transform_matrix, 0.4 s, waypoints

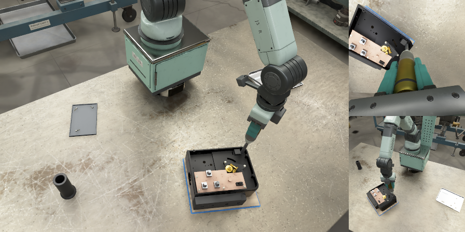R 474 -11 223, 0 7 -100, -31 95 7, 32. Camera 662 -489 829, -46 40 -80, 57 82 8
matrix: -0.950 -0.311 -0.002 0.474 -0.310 0.948 0.068 -0.011 -0.019 0.065 -0.998 0.223; gripper: 0.032

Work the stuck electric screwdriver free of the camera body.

matrix: -0.950 -0.313 -0.006 0.473 -0.312 0.947 0.071 -0.013 -0.017 0.069 -0.997 0.222; gripper: 0.000
